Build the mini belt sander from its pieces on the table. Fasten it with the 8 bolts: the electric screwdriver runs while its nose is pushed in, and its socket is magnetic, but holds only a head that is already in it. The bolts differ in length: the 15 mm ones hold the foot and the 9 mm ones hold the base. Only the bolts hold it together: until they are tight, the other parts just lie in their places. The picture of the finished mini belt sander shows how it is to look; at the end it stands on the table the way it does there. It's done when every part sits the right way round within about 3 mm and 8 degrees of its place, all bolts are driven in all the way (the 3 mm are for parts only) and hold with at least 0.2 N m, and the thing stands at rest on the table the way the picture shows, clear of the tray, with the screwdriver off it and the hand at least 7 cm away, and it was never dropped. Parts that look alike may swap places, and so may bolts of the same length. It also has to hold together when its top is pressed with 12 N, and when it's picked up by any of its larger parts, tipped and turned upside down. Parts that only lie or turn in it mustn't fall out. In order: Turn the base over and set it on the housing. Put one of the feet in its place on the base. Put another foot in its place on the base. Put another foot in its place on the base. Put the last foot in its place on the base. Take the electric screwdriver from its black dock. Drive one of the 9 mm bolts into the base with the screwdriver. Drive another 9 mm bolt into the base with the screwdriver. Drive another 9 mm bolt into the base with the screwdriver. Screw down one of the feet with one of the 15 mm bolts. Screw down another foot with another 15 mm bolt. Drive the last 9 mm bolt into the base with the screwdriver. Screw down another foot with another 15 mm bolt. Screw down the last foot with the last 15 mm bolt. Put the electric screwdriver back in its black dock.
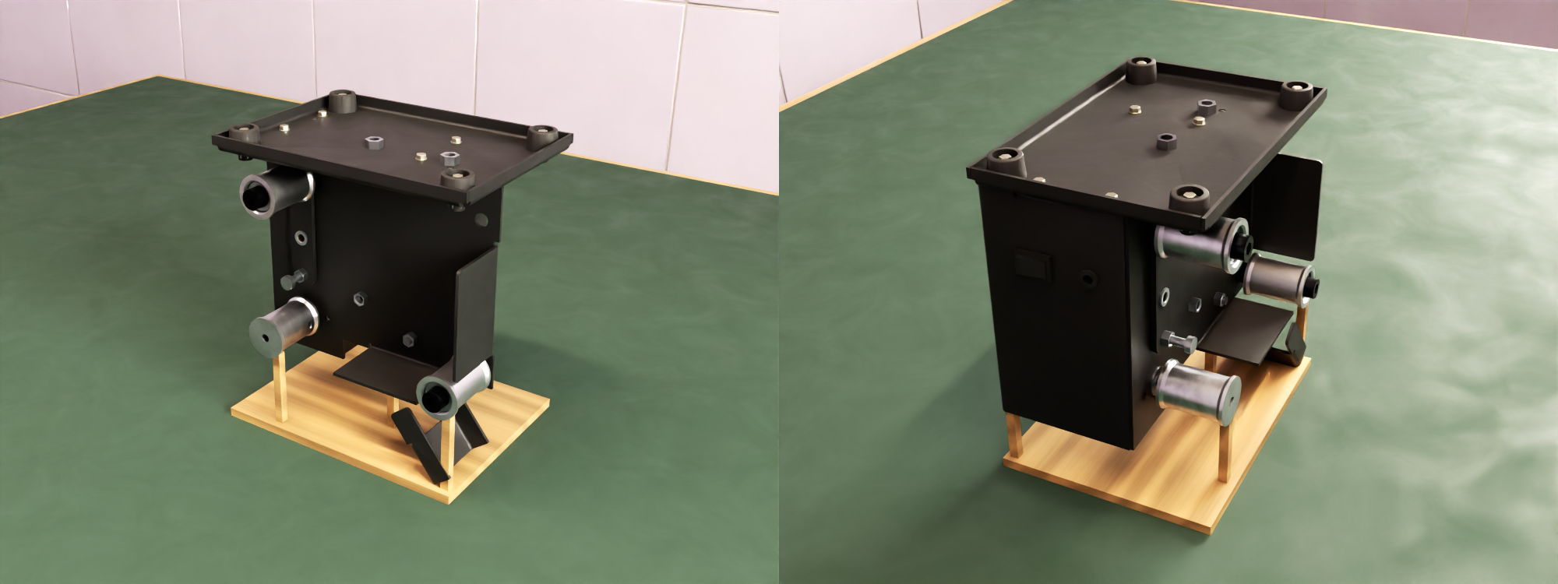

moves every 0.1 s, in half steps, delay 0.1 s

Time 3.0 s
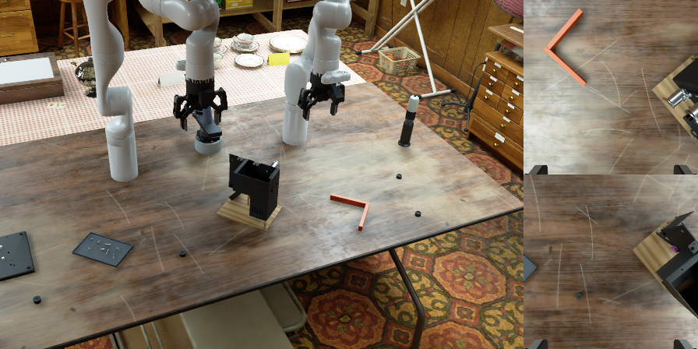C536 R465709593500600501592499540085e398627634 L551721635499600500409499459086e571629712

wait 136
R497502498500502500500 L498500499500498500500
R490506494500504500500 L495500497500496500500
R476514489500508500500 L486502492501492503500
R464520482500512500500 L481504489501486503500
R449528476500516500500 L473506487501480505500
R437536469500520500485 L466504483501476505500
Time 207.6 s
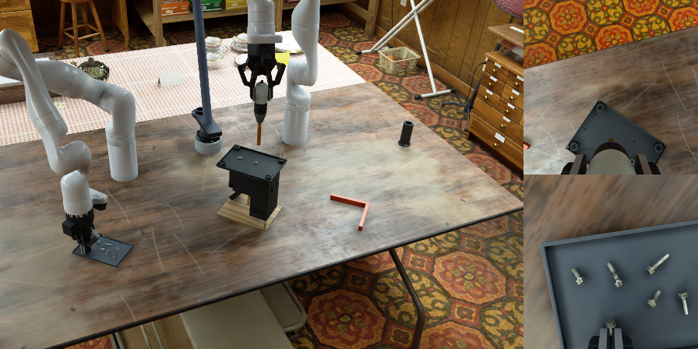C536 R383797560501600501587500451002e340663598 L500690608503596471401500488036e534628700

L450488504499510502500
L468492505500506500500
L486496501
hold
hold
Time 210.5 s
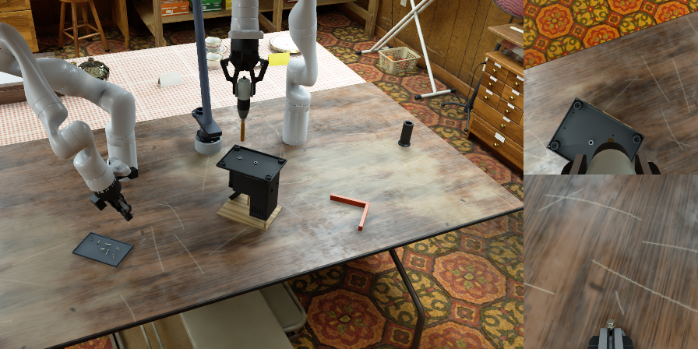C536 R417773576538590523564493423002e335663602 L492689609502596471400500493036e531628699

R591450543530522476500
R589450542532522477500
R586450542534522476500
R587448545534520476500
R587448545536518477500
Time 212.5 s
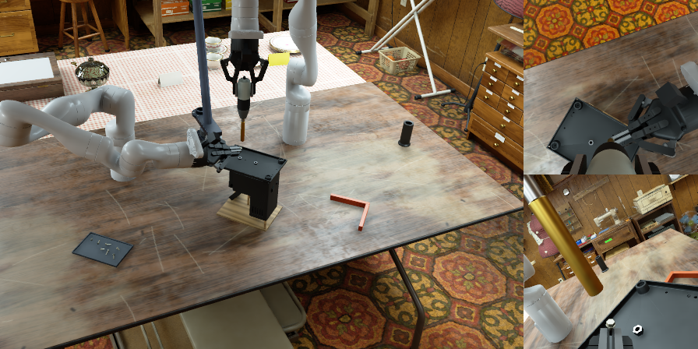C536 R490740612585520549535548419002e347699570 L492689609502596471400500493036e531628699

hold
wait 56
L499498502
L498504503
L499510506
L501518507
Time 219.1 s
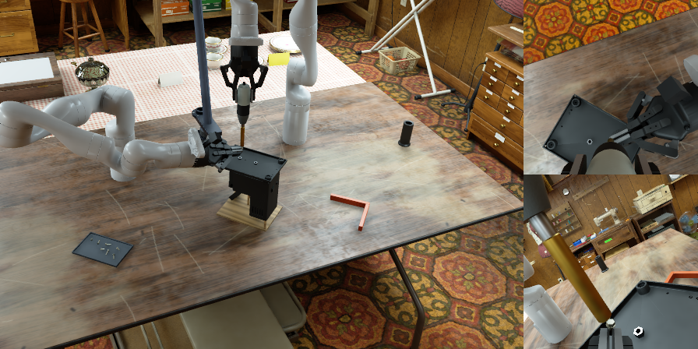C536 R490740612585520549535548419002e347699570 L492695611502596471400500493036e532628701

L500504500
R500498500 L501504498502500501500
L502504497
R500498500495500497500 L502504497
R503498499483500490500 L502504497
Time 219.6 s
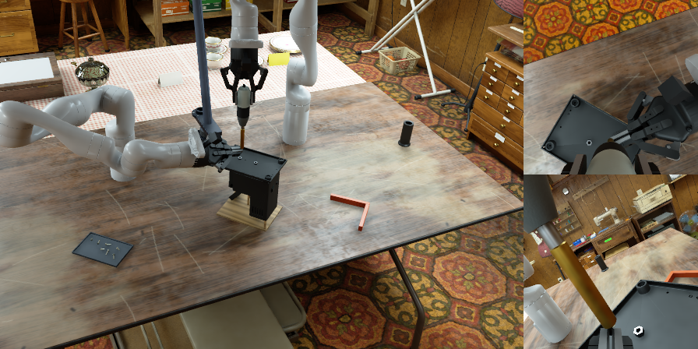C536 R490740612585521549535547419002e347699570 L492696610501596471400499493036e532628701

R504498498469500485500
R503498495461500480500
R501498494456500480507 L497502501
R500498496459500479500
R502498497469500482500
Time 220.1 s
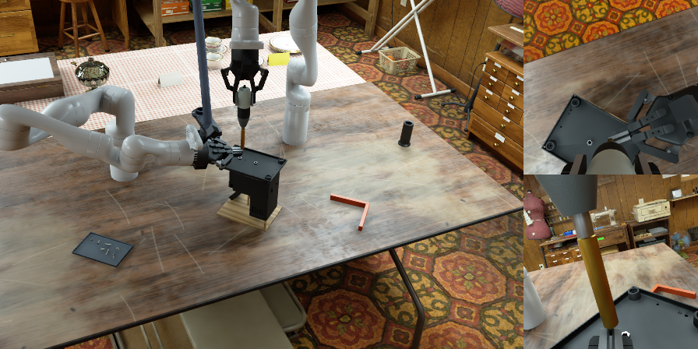C536 R491740611588523542540515409002e344702570 L492696610502596472400499493036e532628700

R502500497484500484500 L498500499500494500500
R503500499497500485500 L500500500499484502500
R502502501505500482500 L499502502499472502500
R502500504509500480500 L499502502500462500500
R503500502509500480500 L498504499500454500500
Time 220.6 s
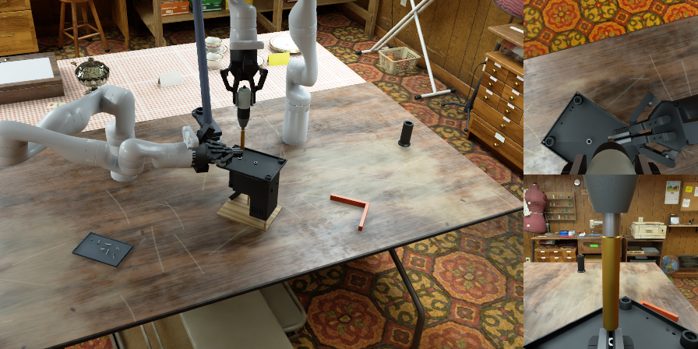C536 R492741611591513540541501409003e341721569 L493696610506596472402500479036e530629699

R502500501508500482500 L500504500499452502500
R502500501507500488500 L500502500499452502500
R502500501505500491500 L498502499501452503500
L498504499501452503500
L498504499499452502500
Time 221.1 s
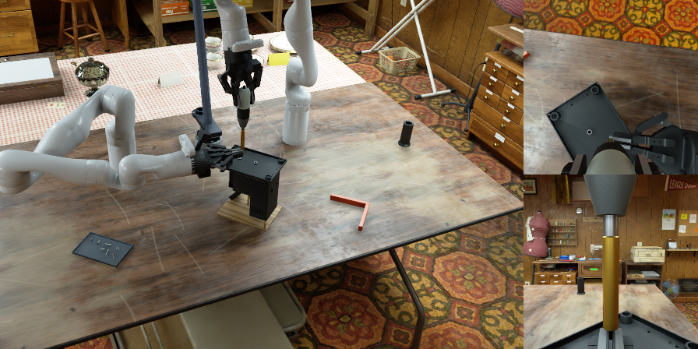C536 R492741611591499541541501409003e340738569 L493697610517596477420500440036e522632693

L497502501499452502500
L497502501499456502500
L497502501499468502500
L498502499499480502500
hold
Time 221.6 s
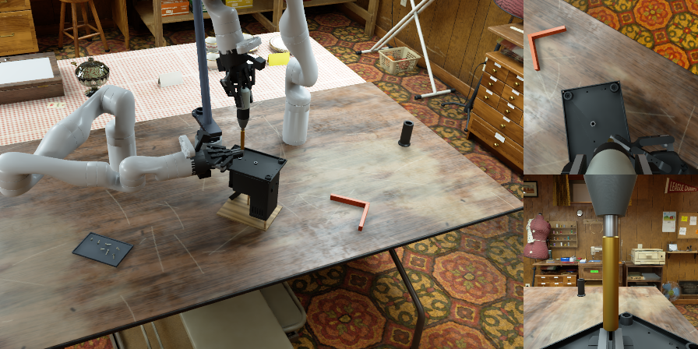C536 R492741611591499541541501409003e340738569 L494697610525595484446500416036e516636687

hold
hold
hold
L498502499
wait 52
R502498501500500500514
R502498501500500500511
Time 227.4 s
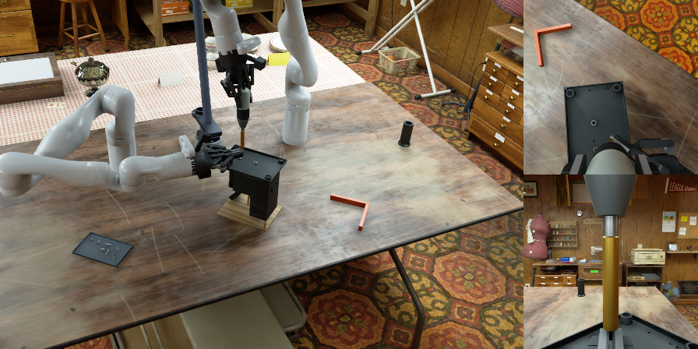C536 R492741611591499541541501409002e340738569 L494697610525595485448500414036e516636687

hold
hold
hold
hold
R498502499
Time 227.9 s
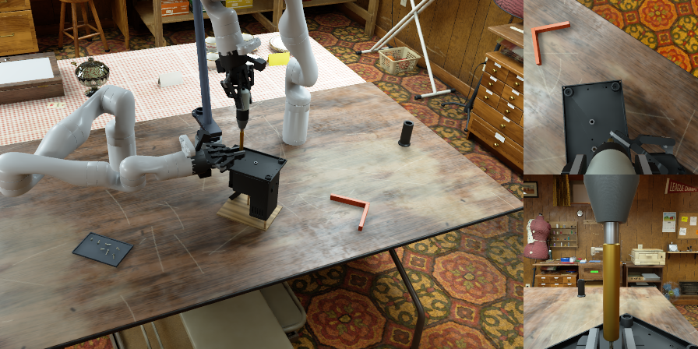C536 R492741611591499541541501409017e340738569 L493698610524596484448499415036e516636687

R493500496
R486498492
R477496487 L500494500
R468496484 L500492500
R456496480504500505500 L500488500500504500500
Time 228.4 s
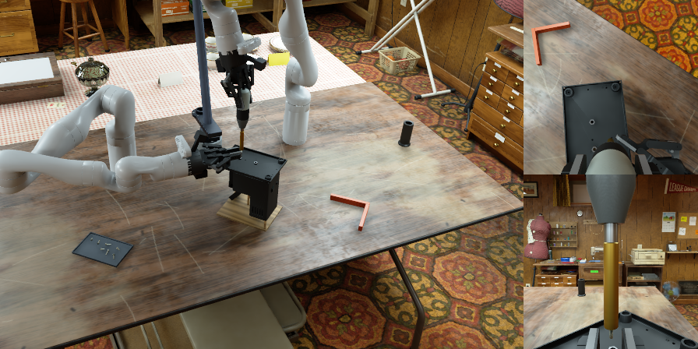C536 R488740609591499540540501409017e335736572 L494697610524596484448499415036e516636687

R452498479508500509491 L500488500500510500500
R455502479514502515500 L500488500500518500500
R459506479520502521500 L500492500500526500500
R464510479526502527500 L500496500500532500500
R469512482531504531500 L501502503500536500500
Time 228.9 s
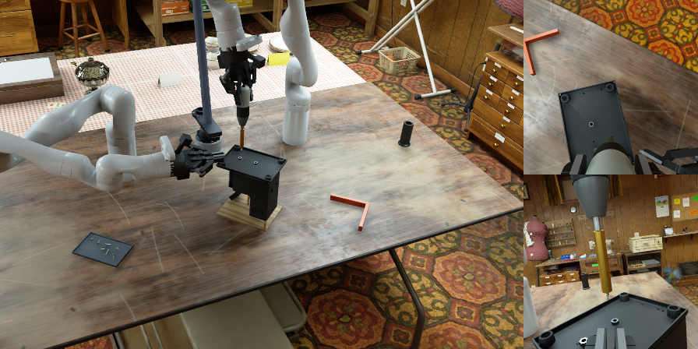C536 R476741603592507539537521410006e325722579 L493695610522596480433500425036e520634690

R472514484534506533500 L502508508499538502500
R472514484535508536500 L504518514499538502500
R474516485535508536500 L506528522500538500500
R474518485533508535500 L506534529502538501500
R475522483533510535500 L510534531500534500500
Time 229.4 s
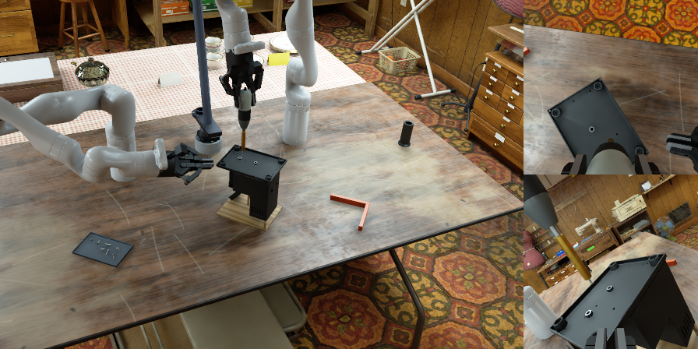C536 R469745599590524538519557420006e325697585 L494702614513596474412499453036e529629700

R475522483533512535500 L510528527500528500500
R475522483533514535500 L506522522500520500500
R473522482532516537500 L505514512502512501500
R474520485531518534500 L501504505
R477520484530518533500
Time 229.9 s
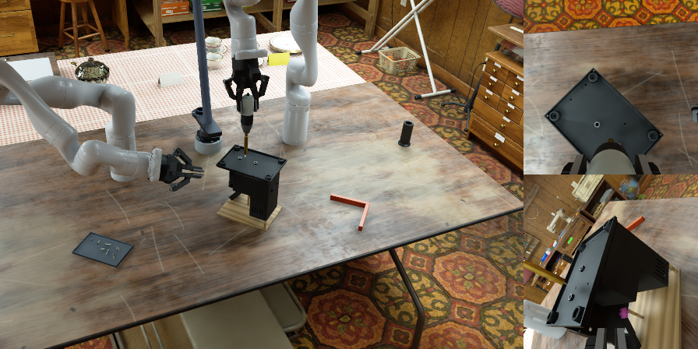C536 R461751595585540535487580441006e333676592 L496707618508596473405499467036e533626706

R475522483530518533500
R475522483530520533500
R472522484530522533500
R473520487528522532500
R472520484526524531500
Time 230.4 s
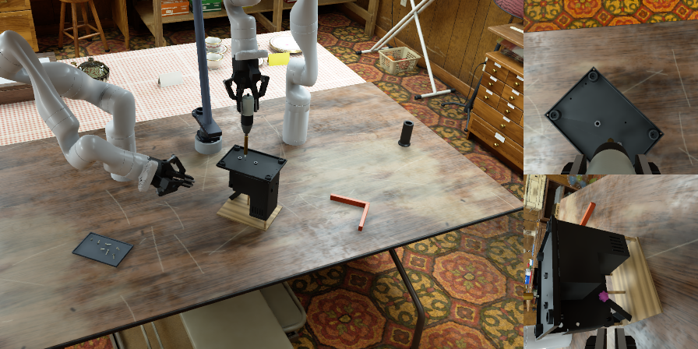C536 R454756591577554533455583469006e344660597 L496707619509596473406499467036e533627706

R472520484526526531500
R472520484528528532500
R470520483526528531500
R472522484526530531500
R473522482524532530500
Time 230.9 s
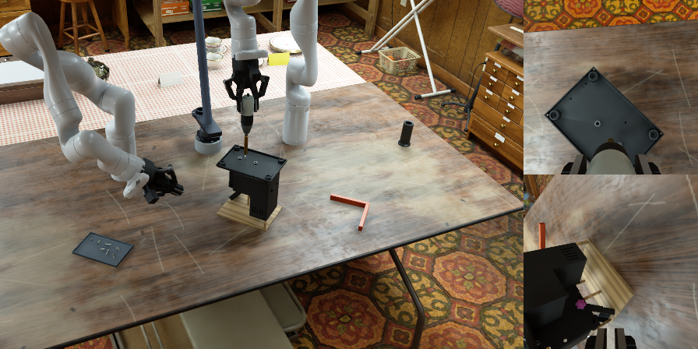C536 R447762587569567529430571503006e356650601 L496707619509596473406499467036e533627706

R474520485524532530500
R470520483523532529500
R473520482523534529500
R473522482520536530500
R472520484518536529500
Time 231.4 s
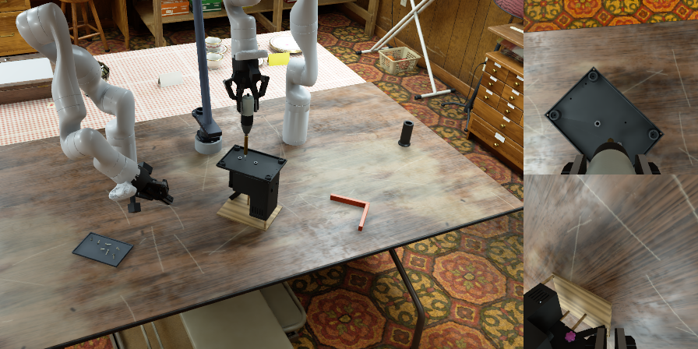C536 R440767582558577525421547540006e367644604 L496707619509596473406499467036e533627706

R469520485518536529500
R470520483518538529500
R473520482516538528500
R473520482515538527500
R474520485513538526500
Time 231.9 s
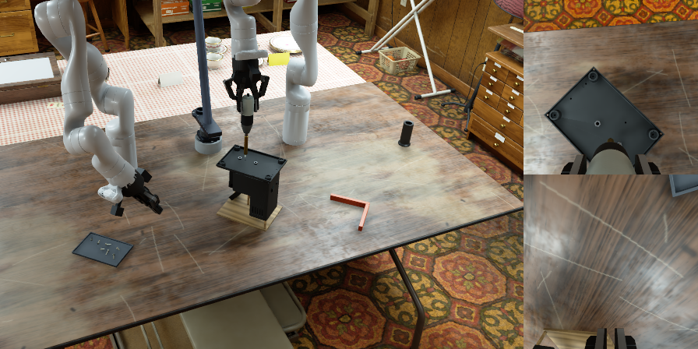C536 R433772578546586520433520571006e378640606 L496707619509596473406499467036e533627706

R472520484513540526500
R473518482511542525500
R471518481509542524500
R472520484509542524500
R469522485509544524500
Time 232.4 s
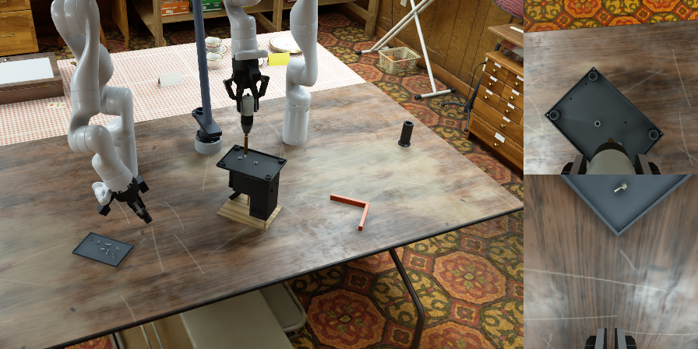C536 R425778574534593514462500593006e387639607 L496707619509596473406499467036e533627706

R472522484508544523500
R472522484505544524500
R474522485503544523500
R472522484502544522500
R472522484503544520500
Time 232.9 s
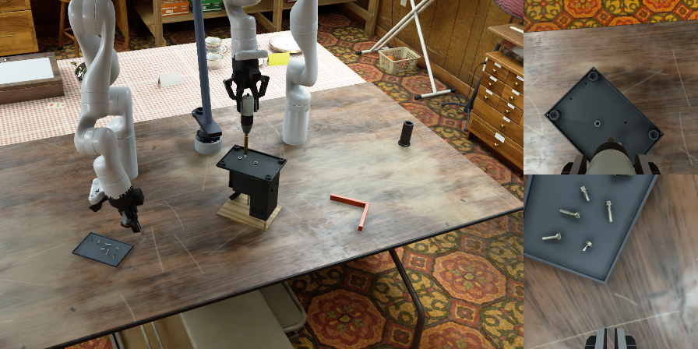C536 R418783569520598508503491600006e398639606 L496707619509596473406499467036e533627706

R474520485501544519500
R472520484498544520500
R471520486498544520500
R474518485497542517500
R480514486497536514500
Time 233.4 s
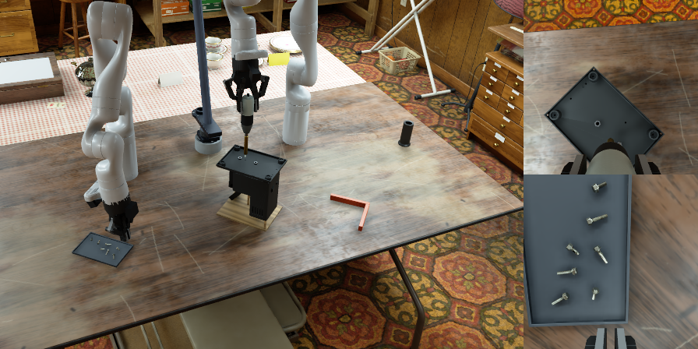C536 R411789565506600502543495590006e409641605 L496707619509596473406499467036e533627706

R484512491498528512500
R488508493498520508500
R492504493499512506500
R497502498499506502500
R500502500
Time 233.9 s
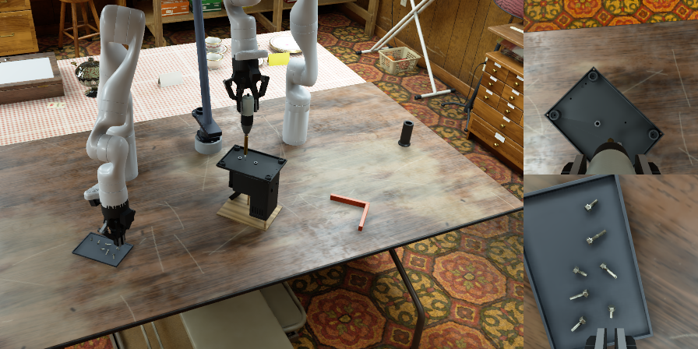C536 R408791563500600501557500582006e415643604 L496707619509596473406499467036e533627706

R498500499500500500500
hold
hold
hold
hold
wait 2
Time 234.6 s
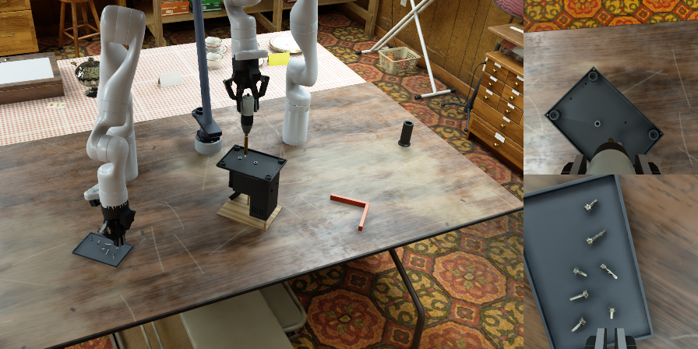C536 R408791563500600501557500582006e415643604 L496707619508596473406499467036e533626706

hold
hold
hold
hold
hold
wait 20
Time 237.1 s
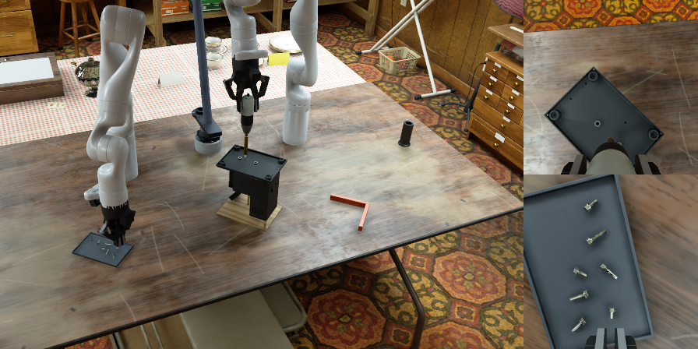C536 R408791563500600501557500582006e415643604 L496707619508596473406499467036e533626706

hold
hold
hold
hold
hold
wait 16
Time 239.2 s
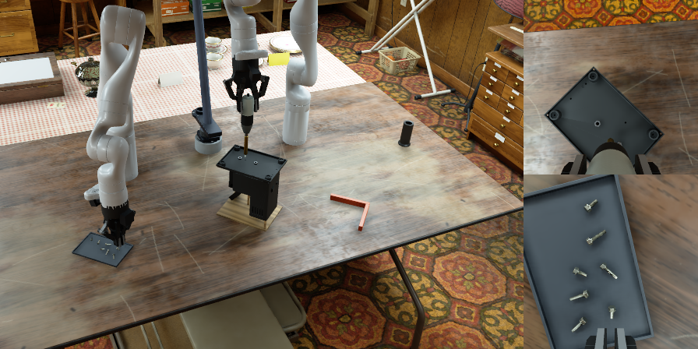C536 R408791563500600501557500582006e415643604 L496707619508596473406499467036e533626706

hold
hold
hold
hold
hold
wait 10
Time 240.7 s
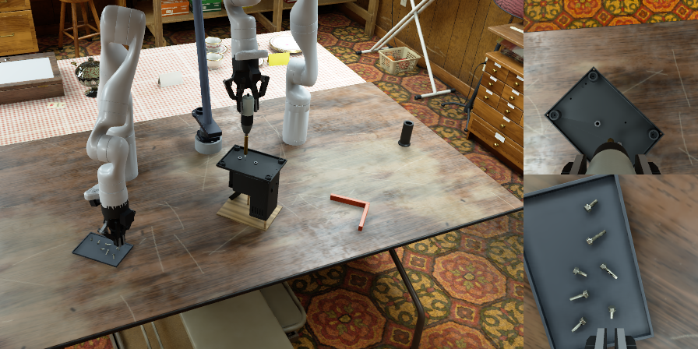C536 R408791563500600501557500582006e415643604 L496707619508596473406499467036e533626706

hold
hold
hold
hold
hold
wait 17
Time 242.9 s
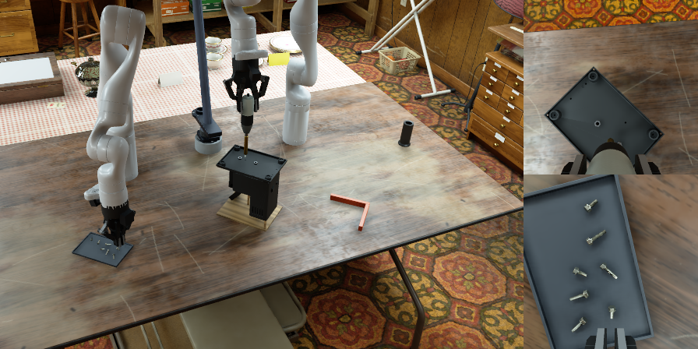C536 R408791563500600501557500582006e415643604 L496707619508596473406499467036e533626706

hold
hold
hold
hold
hold
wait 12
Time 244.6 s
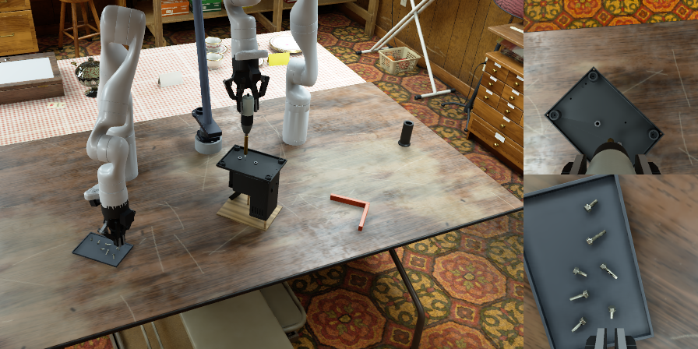C536 R408791563500600501557500582006e415643604 L496707619508596473406499467036e533626706

hold
R500504500 L500500500
R502508501 L500502500
R501512503 L500504500
R501512503 L500506500
R499512502 L500506500
R500512500 L500506500
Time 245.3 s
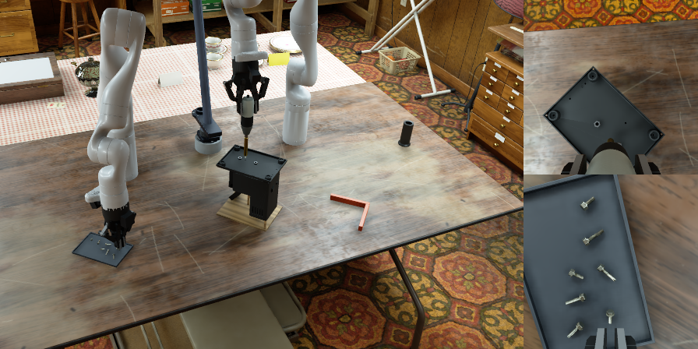C536 R408793563500600501557500582006e415644602 L496709618508596473406499467036e533627706

R500512500 L499504502
R501512503e493506489 L499506502
R499512502 L500504500
R500512500 L500504500
R503512499 L500504500
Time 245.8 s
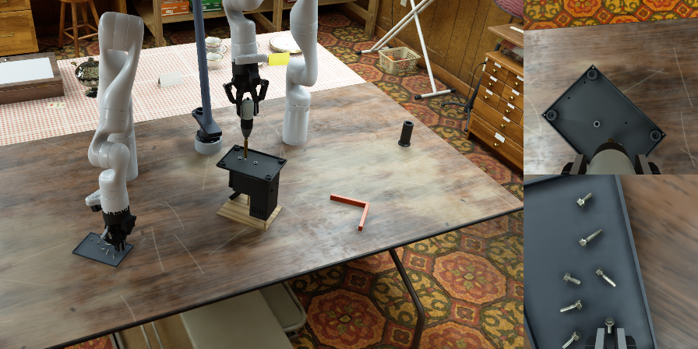C536 R408797563500600501557500582006e414646600 L496710618508596473405499467036e533627706

R501508498 L500506500
R498504499 L500510500
L500512500
L500514500
L500516500
